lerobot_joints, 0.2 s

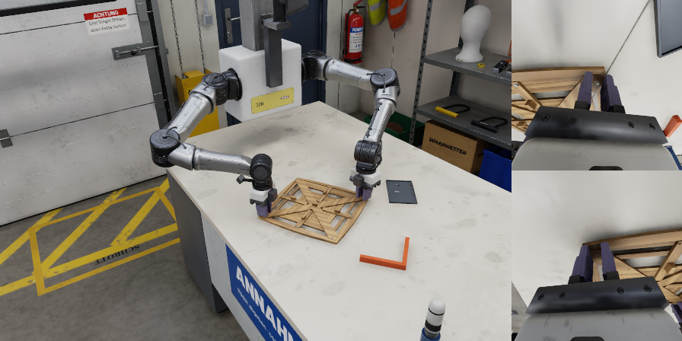R joints 71 56 -89 111 -106 80 25, 469 -281 27, 0 0 -100, -52 86 0, 17. L joints 91 15 -117 76 98 -65 160, 588 66 27, 0 0 -100, 98 19 0, 17. Torso joints 241. Base. Camera 1524 -851 896, -77 40 -51, 49 87 -6
{"right_j1.pos": 70.9, "right_j2.pos": 56.1, "right_j3.pos": -88.5, "right_j4.pos": 110.6, "right_j5.pos": -105.6, "right_j6.pos": 80.2, "right_j7.pos": 24.6, "right_grip.pos": 18, "left_j1.pos": 91.3, "left_j2.pos": 15.1, "left_j3.pos": -116.5, "left_j4.pos": 76.3, "left_j5.pos": 98.1, "left_j6.pos": -64.9, "left_j7.pos": 160.1, "left_grip.pos": 18, "t1.pos": 241.3, "forward.pos": 0.0, "left.pos": 0.0, "turn_left.pos": 0.0}

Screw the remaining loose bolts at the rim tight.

{"right_j1.pos": 71.1, "right_j2.pos": 56.1, "right_j3.pos": -88.9, "right_j4.pos": 110.6, "right_j5.pos": -105.4, "right_j6.pos": 80.1, "right_j7.pos": 17.6, "right_grip.pos": 18, "left_j1.pos": 91.0, "left_j2.pos": 15.1, "left_j3.pos": -115.9, "left_j4.pos": 76.0, "left_j5.pos": 97.7, "left_j6.pos": -65.3, "left_j7.pos": 153.6, "left_grip.pos": 18, "t1.pos": 241.3, "forward.pos": 0.0, "left.pos": 0.0, "turn_left.pos": 0.0}
